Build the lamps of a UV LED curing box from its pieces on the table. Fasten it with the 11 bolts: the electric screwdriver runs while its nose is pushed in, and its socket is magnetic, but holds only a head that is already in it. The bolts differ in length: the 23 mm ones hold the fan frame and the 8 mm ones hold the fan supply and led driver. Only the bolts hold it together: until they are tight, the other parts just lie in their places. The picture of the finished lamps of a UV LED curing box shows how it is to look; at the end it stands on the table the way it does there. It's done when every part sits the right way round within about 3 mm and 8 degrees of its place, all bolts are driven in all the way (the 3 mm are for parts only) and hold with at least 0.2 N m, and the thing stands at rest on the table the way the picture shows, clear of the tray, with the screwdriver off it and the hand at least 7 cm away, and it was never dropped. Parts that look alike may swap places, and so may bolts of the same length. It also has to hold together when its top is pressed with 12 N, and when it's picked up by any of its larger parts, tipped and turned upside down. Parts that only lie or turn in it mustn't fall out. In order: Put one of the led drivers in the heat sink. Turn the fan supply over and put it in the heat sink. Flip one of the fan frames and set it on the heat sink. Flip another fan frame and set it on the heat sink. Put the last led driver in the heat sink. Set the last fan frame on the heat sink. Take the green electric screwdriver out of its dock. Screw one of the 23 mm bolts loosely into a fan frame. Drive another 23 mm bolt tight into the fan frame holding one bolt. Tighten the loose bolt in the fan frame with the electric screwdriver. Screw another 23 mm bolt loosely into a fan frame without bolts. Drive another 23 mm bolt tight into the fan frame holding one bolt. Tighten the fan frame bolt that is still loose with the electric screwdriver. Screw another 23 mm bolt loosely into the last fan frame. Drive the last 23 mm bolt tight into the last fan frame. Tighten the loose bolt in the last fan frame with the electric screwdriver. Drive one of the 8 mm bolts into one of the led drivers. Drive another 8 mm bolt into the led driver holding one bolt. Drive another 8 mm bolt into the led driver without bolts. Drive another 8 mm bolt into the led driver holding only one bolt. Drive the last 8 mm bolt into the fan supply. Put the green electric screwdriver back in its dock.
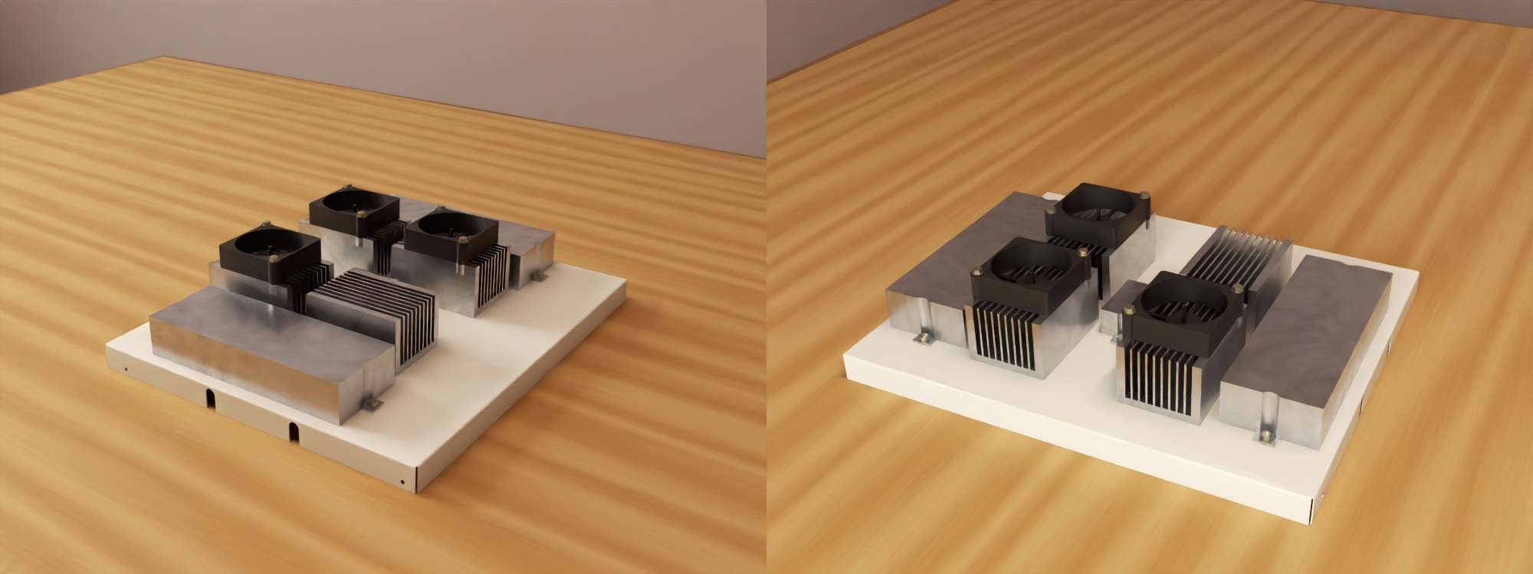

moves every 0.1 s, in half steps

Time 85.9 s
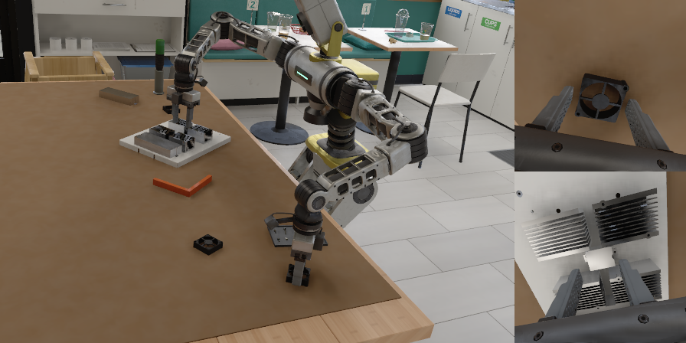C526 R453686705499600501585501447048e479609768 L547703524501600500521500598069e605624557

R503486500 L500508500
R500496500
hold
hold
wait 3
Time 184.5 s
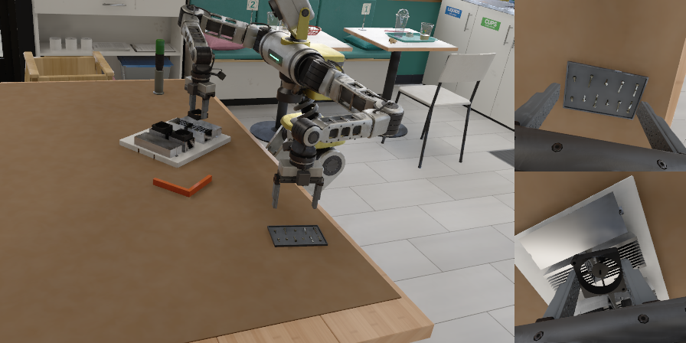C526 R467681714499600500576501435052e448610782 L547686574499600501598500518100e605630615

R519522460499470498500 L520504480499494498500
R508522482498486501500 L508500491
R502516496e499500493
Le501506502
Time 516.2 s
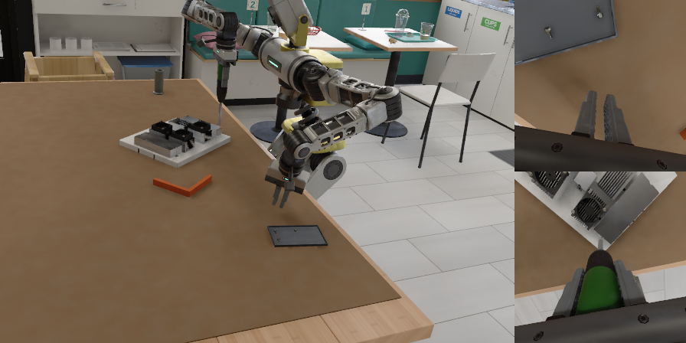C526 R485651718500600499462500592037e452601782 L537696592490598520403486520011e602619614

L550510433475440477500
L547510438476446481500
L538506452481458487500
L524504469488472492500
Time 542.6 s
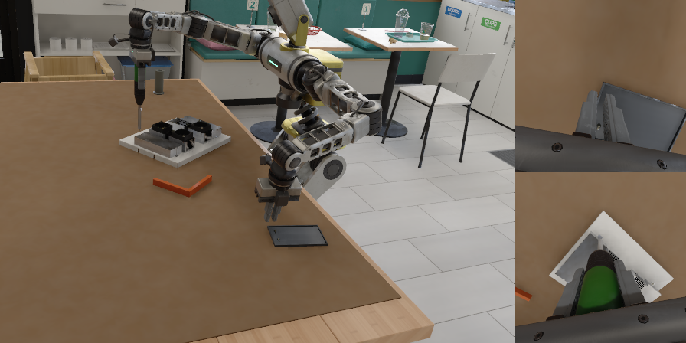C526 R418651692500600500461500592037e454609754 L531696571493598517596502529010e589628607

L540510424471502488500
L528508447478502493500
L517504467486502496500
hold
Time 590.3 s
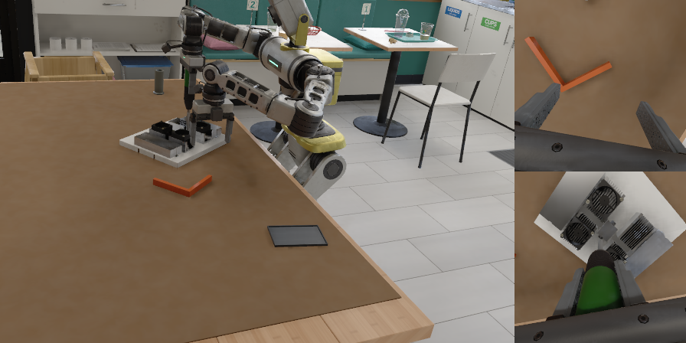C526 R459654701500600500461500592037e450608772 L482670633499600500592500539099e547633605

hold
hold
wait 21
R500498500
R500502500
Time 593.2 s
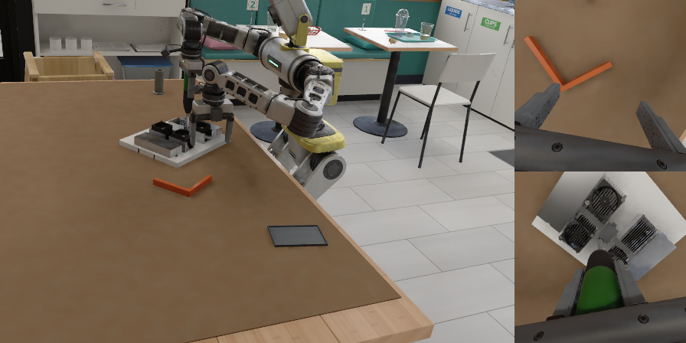C526 R458658701500600500461500592037e450610772 L483670633500600500592500539099e547633605

R498518501
R498512501
R500508500
R500506500
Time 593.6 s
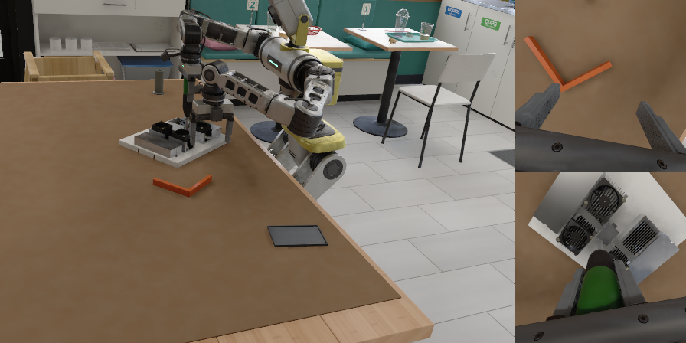C526 R458661701500600500461500592037e449612773 L483670633500600500592500539099e547633605

R498504501
R498502501
hold
R499502498
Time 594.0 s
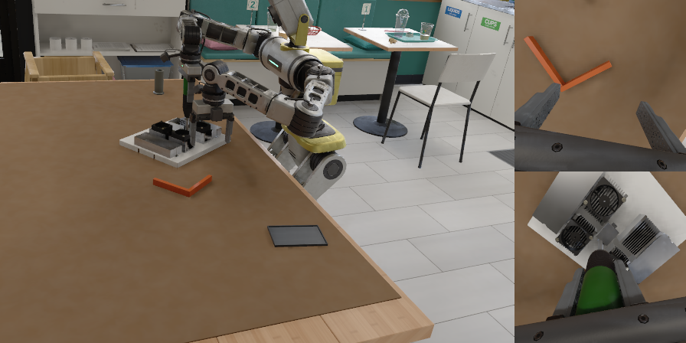C526 R458661701500600499461501592037e449612773 L483670633500600500592500539099e547633605

R500502497
R502502499
hold
R500502503
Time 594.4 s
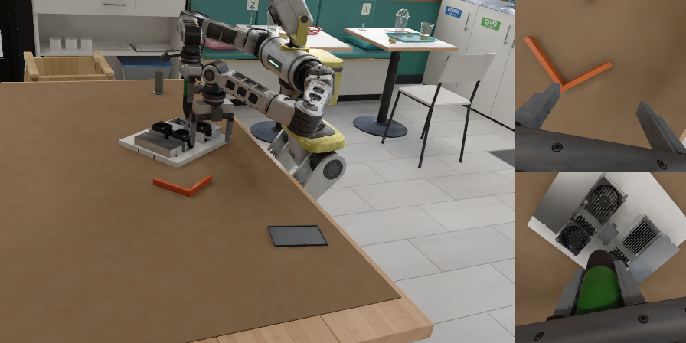C526 R458661701500600500461500592037e449612772 L483670633500600500592500539099e547633605

hold
R498500501
R499500498
hold
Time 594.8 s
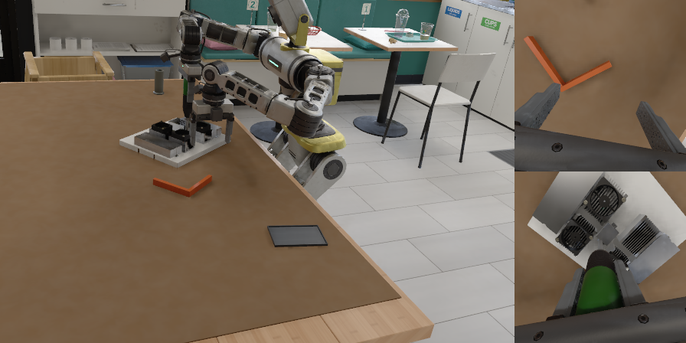C526 R458661701500600499461500592037e449612773 L483670633500600500592500539099e547633605

R502498499
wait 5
R500500500
hold
R499504498
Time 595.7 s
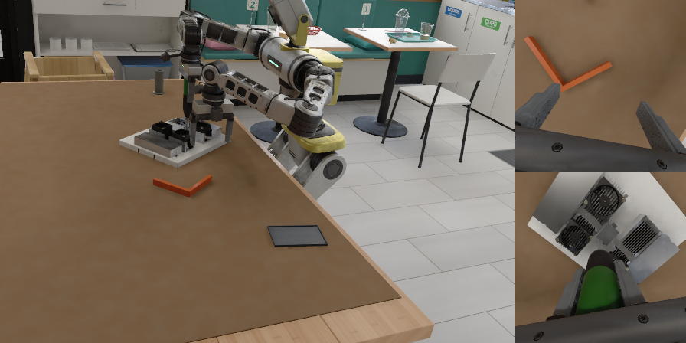C526 R458661701500600500461500592037e449612773 L483670633500600500592500539099e547633605

R500508500
R500510500
R500510500
hold
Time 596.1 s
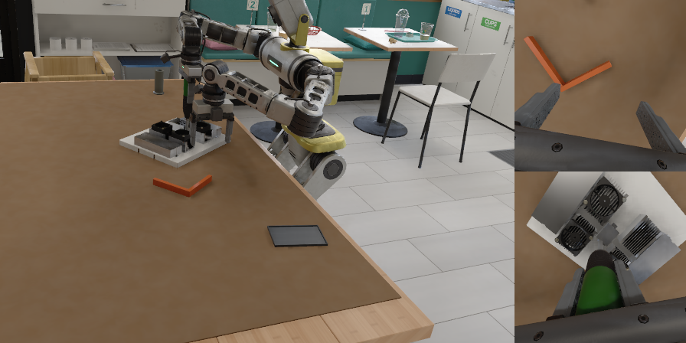C526 R458662701500600500461500592037e449612772 L483670633500600500592500539099e547633605

hold
hold
hold
R500508500
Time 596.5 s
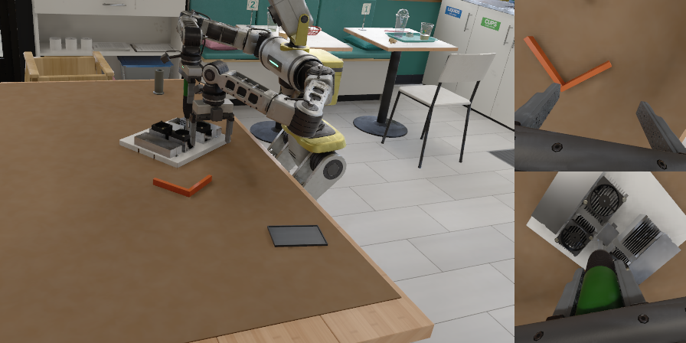C526 R458662701500600500461500592037e449612772 L483670633500600500592500539099e547633605

hold
hold
hold
hold
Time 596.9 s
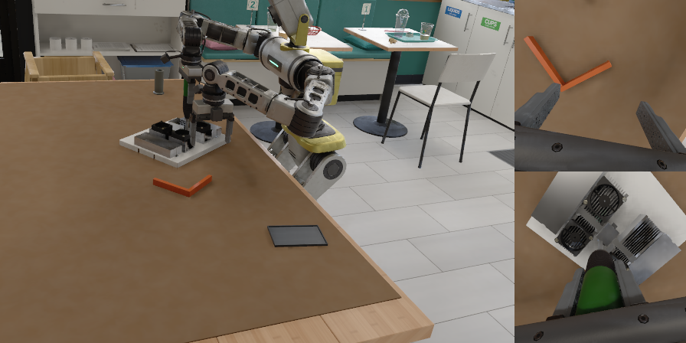C526 R458663701499600500461500592037e449613773 L483670633500600500592500539099e547633605

hold
R498508501
hold
hold
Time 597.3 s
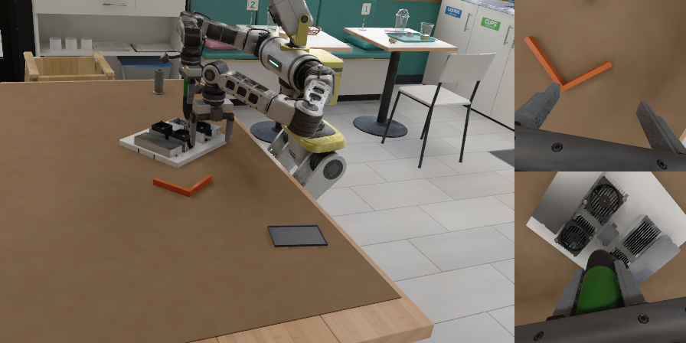C526 R458663701500600499461500592037e449613773 L483670633500600500592500539099e547633605

hold
R500508500
hold
hold
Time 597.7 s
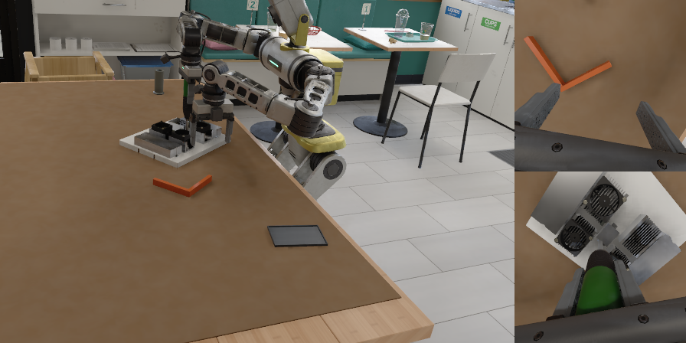C526 R458663701500600500461500592037e449613773 L483670633500600500592500539099e547633605

hold
hold
hold
hold
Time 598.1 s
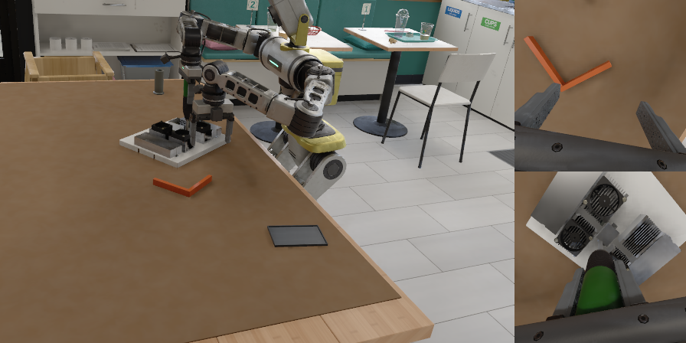C526 R458663701500600500461500592037e449613773 L483670633500600500592500539099e547633605

hold
hold
hold
hold
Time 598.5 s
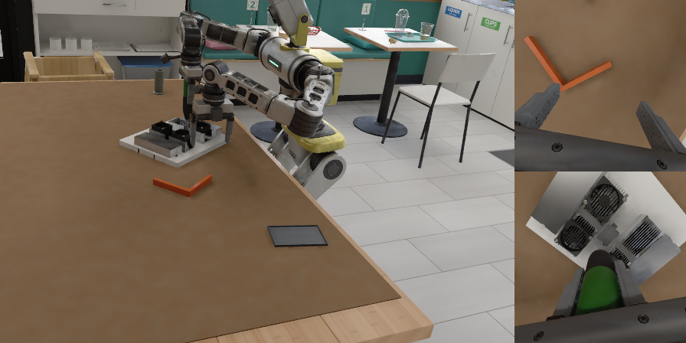C526 R458663701500600500461500592037e449613773 L483670633500600500592500539099e547633605

hold
hold
hold
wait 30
R500504500
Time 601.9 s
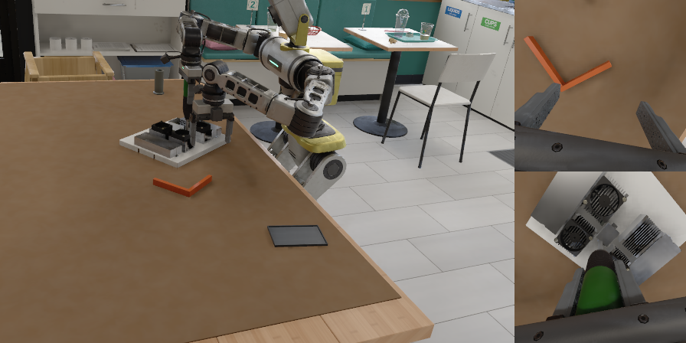C526 R458663701500600500461500592037e449613773 L483670633500600500592500539099e547633605

R500502500
R500496500
R500488500
R500476500
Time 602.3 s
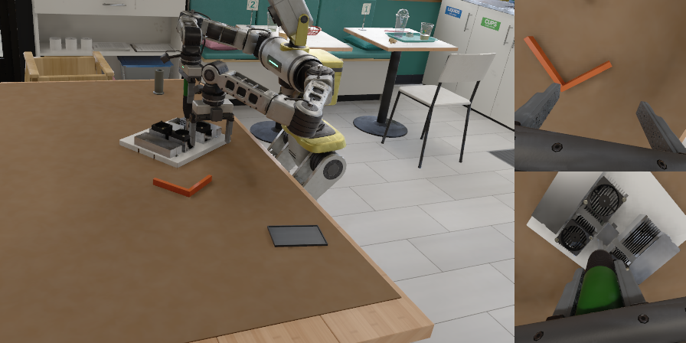C526 R458662701500600500461500592037e449612773 L483670633500600500592500539099e547633605

R502458499
R501446502
R498438504500502500500
R494440521500508500500 L500500500
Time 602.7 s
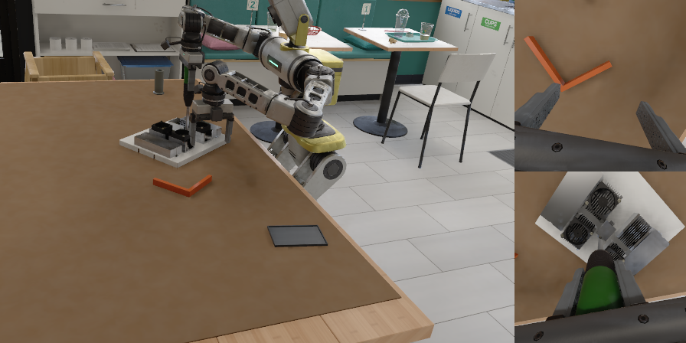C526 R458650702500600500463500593037e450608773 L483670633500600500592500539099e547633605

R488452544500516500500
R479470568500526500500e504484566
R471484583500532500500
R468490591500534500500
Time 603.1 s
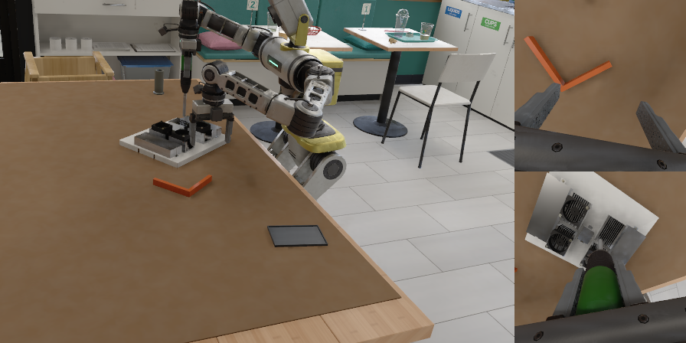C526 R453644718499600499483501598037e451605786 L483670633500600500592500539099e547633605

R470492594502534499500
R472492593502534499500
R472492593501534502500
R469490593501534502500e529508580
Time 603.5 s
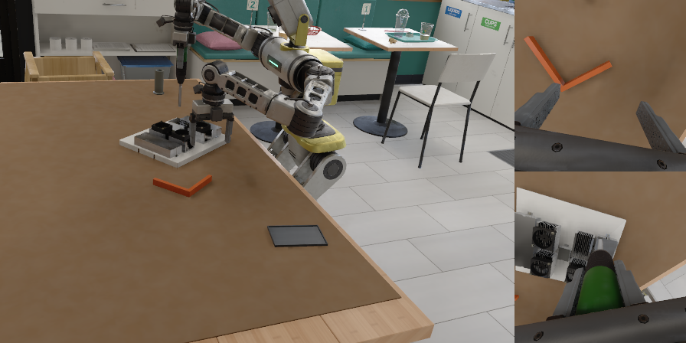C526 R446643739499600500509500600037e454607805 L483670633500600500592500539099e547633605

R469490593500534500500
R469490593500534500500
R467488594500534500500
R466490592502536499500
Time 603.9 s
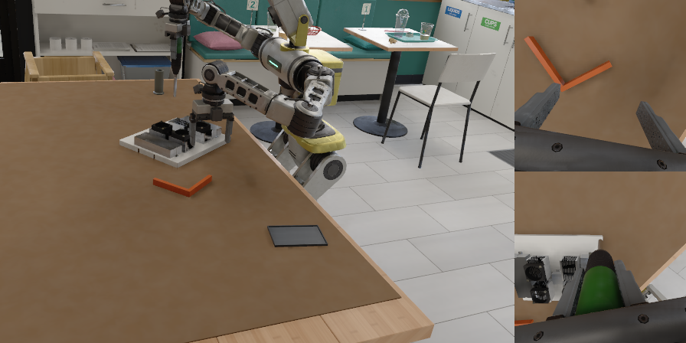C526 R439641759500600499535501594037e462611821 L483670633500600500592500539099e546633605

R469492593502536499500
R469492593501534502500e537512550
R470492594501534502500
R470492594500534500500
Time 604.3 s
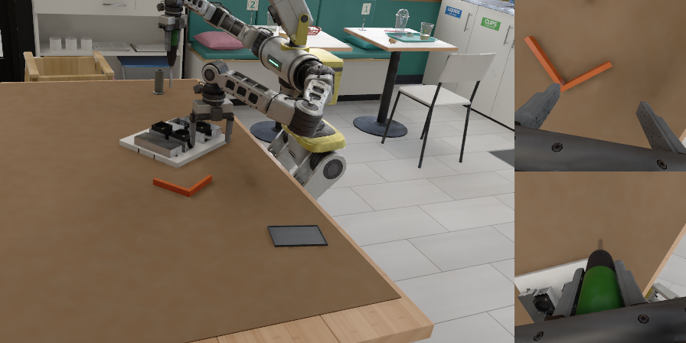C526 R432640780500600500559500581037e470614832 L483670633500600500592500539099e547633605

R469492593500534500500e532510531
R469492593500534500500e533498527
R469492593501534502500e530494522
R469490593501534502500e526492518
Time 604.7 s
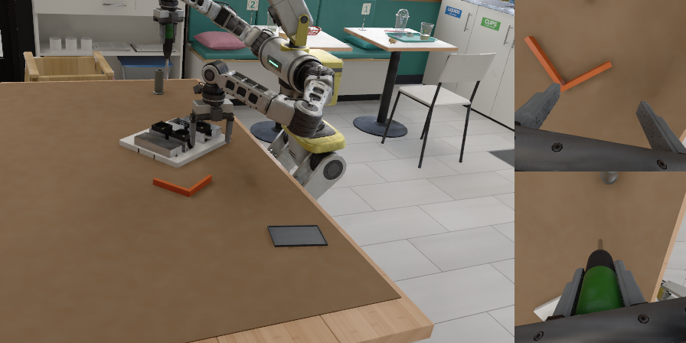C526 R426639799500600500576500565037e477616838 L483670633500600500592500539099e547633605

R468490591502534499500e519490513
R468490591500536500500e514490507
R466490592501536502500
R468488591501534502500e500488497
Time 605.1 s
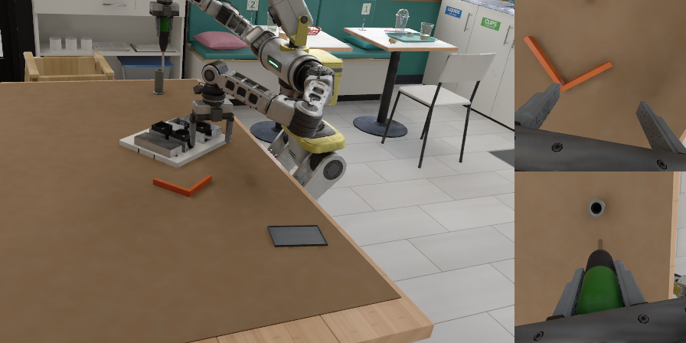C526 R418637822500600499592500539037e480614840 L483670633500600500592500539099e547633605

R470488584503530500500
R473490570503526500500
R482494550503520500500
R489494528501510502500
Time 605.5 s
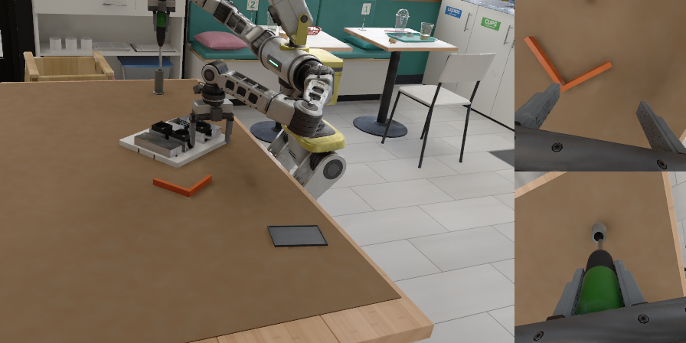C526 R413636836501600500597499522037e479611839 L482670633500600500592500539099e547633605

hold
R499494498501500502500
hold
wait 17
R500500500
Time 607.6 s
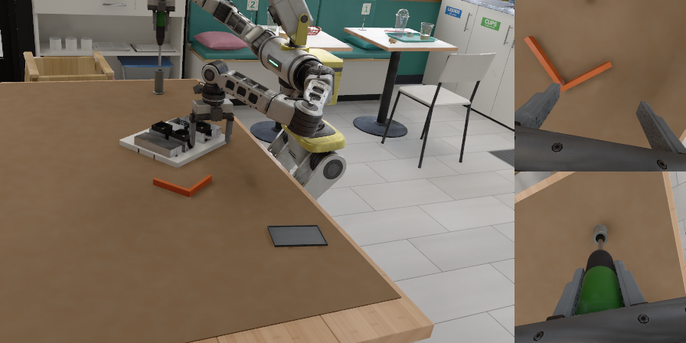C526 R413636836500600501598500522037e478611838 L483670633500600500592500539099e547633605

R500506500
R500516500
R501530502
R503544500
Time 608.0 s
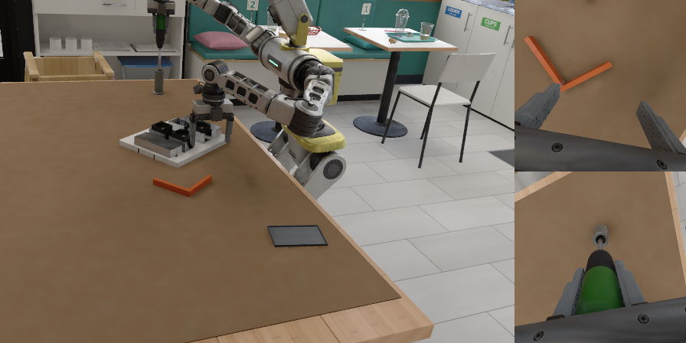C526 R413640837500600501598500522037e479613840 L483670633500600500592500539099e547633605

R502556499
R500564500
R500566500
R500564500
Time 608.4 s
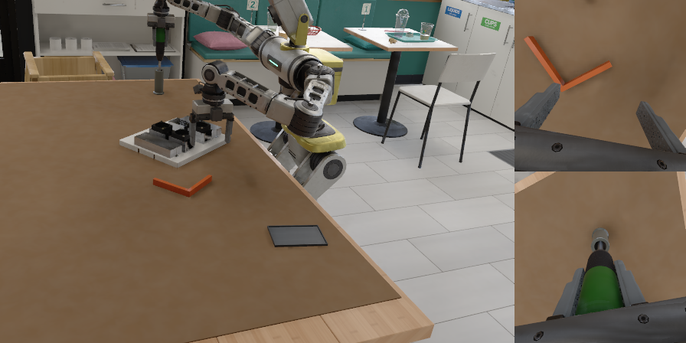C526 R413655837500600501598500522037e482619843 L483670633500600500592500539099e547633605

R503554500
R503540500
R500524500
R499512498
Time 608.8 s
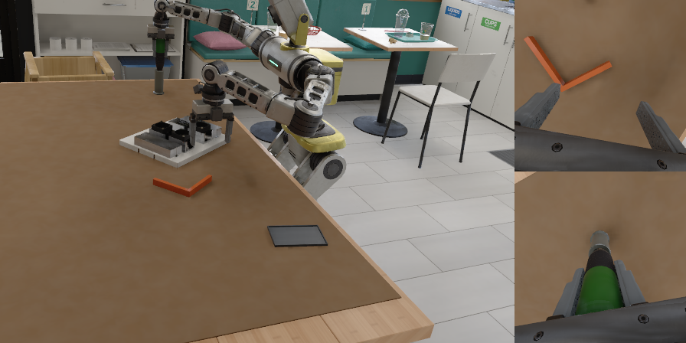C526 R413665837500600501598500522037e484622844 L483670633500600500592500539099e547633605

R500506500
R500502500
hold
R502500499
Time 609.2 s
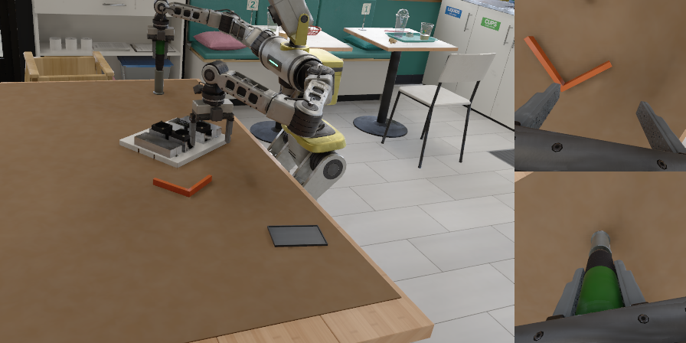C526 R413666837500600501598500522037e484623844 L483670633500600500592500539099e547633605

hold
hold
R500502500500500500523
hold
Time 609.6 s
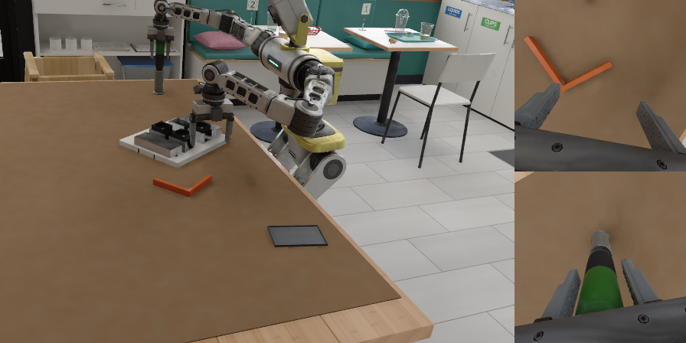C526 R413666837499600501598501522060e484623844 L483670633500600500592500539099e547633605

hold
hold
hold
R500494500
R501488502
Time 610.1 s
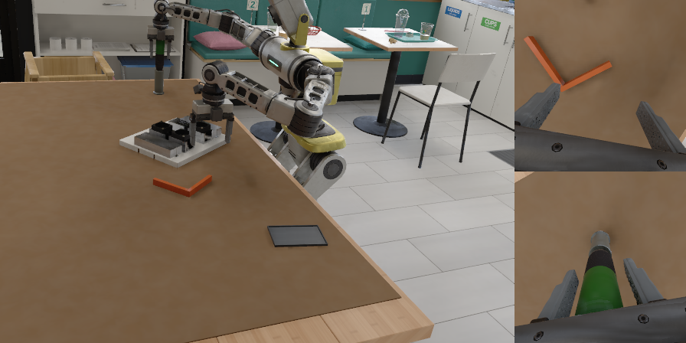C526 R413665837499600501598500522060e484623844 L483670633500600500592500539099e547633605

R501470502
R500450500
R500432500
R500422500e487468488
